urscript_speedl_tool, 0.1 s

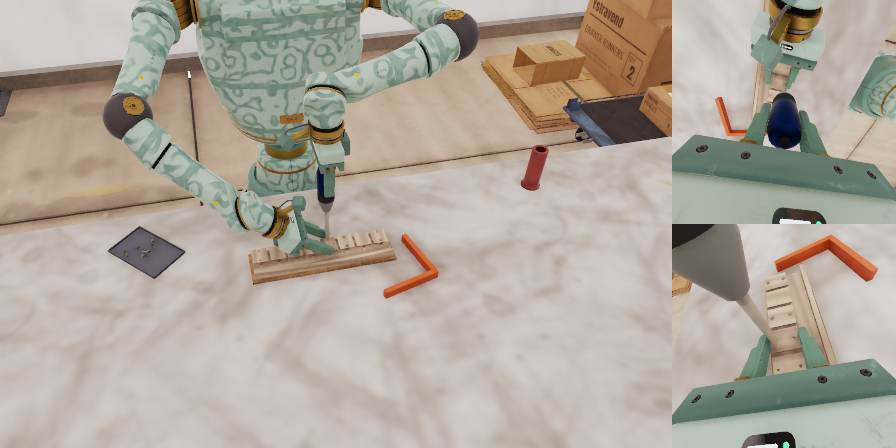R -21 919 912, 78 59 19, 22 1 -97, 40. L -18 764 926, 0 100 1, -23 -1 97, 37. Base. Camera 1711, 0 69 73, 100 0 0

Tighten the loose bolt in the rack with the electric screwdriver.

speedl(in_tool([0.000, 0.000, 0.000, 0.00, 0.00, 0.00]), a=5) # right
rq_move(253) # right
speedl(in_tool([0.001, -0.006, -0.040, 0.00, 0.00, 0.00]), a=5) # left
rq_move(192) # left
set_base([0.000, 0.000, 0.00])
